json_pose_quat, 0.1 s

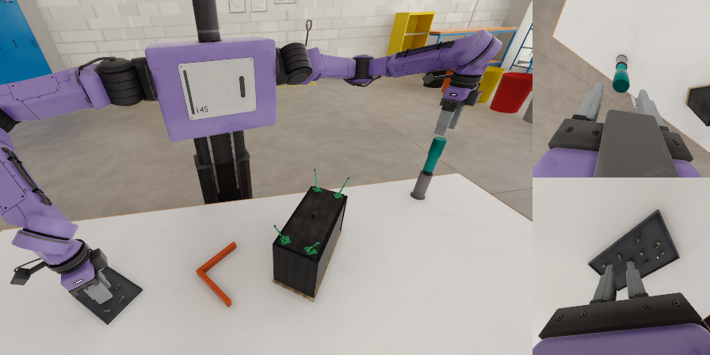R 382 -383 799, -2 7 -100, -96 -27 0, 22. L 344 633 1028, 0 0 -100, 33 -95 0, 62. Base. Camera 824 -102 1334, -79 25 -56, 33 94 -4
{"right": {"position": [0.382, -0.383, 0.799], "rotation": [0.024, -0.796, 0.604, 0.030], "gripper": 0.022}, "left": {"position": [0.344, 0.633, 1.028], "rotation": [0.001, -0.986, -0.165, -0.001], "gripper": 0.062}, "base": [0.000, 0.000, 0.000]}

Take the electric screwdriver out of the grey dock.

{"right": {"position": [0.382, -0.383, 0.800], "rotation": [0.023, -0.797, 0.603, 0.030]}, "left": {"position": [0.343, 0.633, 1.009]}}
